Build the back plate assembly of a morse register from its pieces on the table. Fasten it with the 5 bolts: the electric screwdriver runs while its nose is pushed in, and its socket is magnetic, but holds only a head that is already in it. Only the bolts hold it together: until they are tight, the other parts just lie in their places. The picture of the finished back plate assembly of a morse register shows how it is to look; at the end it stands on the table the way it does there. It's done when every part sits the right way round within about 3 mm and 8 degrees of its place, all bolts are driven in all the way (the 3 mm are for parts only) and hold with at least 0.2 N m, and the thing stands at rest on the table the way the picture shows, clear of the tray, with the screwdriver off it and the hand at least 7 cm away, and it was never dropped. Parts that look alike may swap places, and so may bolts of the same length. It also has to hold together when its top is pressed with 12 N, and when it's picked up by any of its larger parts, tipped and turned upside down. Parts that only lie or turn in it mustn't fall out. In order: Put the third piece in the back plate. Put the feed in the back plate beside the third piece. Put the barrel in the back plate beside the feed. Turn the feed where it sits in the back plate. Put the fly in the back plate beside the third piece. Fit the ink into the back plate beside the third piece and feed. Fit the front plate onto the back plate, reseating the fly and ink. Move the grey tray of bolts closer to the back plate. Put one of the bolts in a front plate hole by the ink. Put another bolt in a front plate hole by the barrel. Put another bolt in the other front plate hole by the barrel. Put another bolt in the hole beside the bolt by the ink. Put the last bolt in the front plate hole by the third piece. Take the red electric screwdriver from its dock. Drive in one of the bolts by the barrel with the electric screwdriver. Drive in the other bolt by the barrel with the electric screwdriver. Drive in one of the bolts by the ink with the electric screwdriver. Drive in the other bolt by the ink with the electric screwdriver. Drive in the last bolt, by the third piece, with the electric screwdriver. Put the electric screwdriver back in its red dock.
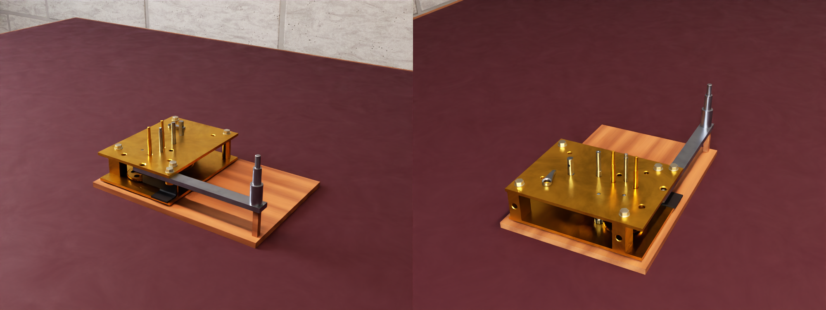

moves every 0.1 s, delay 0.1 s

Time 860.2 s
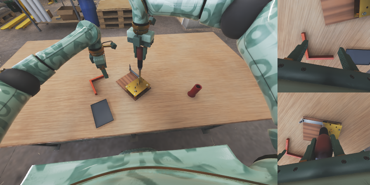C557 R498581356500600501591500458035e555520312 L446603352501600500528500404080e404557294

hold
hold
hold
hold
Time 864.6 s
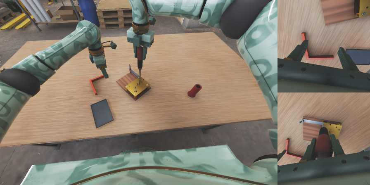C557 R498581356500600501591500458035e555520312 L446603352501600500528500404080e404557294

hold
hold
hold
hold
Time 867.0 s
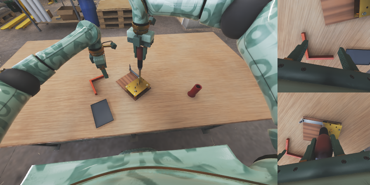C557 R498581356500600501591500458035e555520312 L446603352501600500528500404080e404557294

hold
hold
hold
hold
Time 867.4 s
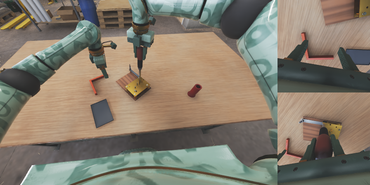C557 R498581356500600501591500458035e555520312 L446603352501600500528500404080e404557294

hold
hold
hold
hold
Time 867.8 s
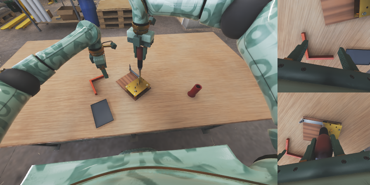C557 R498581356500600501591500458035e555520312 L446603352501600500528500404080e404557294

hold
hold
hold
hold
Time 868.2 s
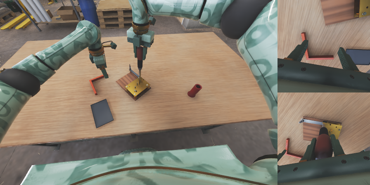C557 R498581356500600501591500458035e555520312 L446603352501600500528500404080e404557294

hold
hold
hold
hold
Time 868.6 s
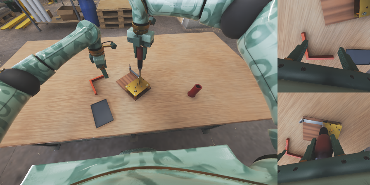C557 R498581356500600501591500458035e555520312 L446603352501600500528500404080e404557294

hold
R499505500 L500499500
R499504500 L499496499
R500503499 L496492497
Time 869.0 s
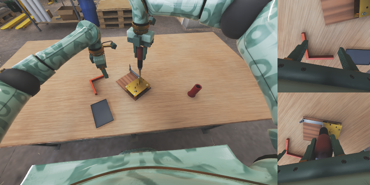C557 R498581356500600501591500458035e555520312 L446603352501600500528500404080e404557294

R500500499 L489487492
R500497499 L482484486
R499494499 L474484479
R499490498 L467485473
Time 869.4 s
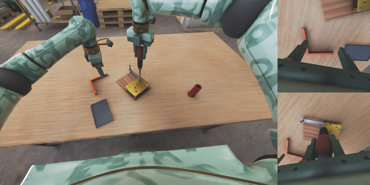C557 R498580356500600500591500458035e555519311 L442598348501600501528500404080e399554291

R499485495 L462486470
R498483490 L461487468
R495486480 L461488468
R492489470 L461488469
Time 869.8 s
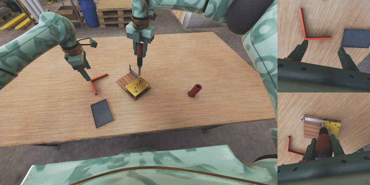C557 R497575354499600500591501458035e556516311 L427592337501600501528501404080e383550280

R490493461 L464489473
R489496454 L470490477
R489498452 L479493483
R489500453 L487496489
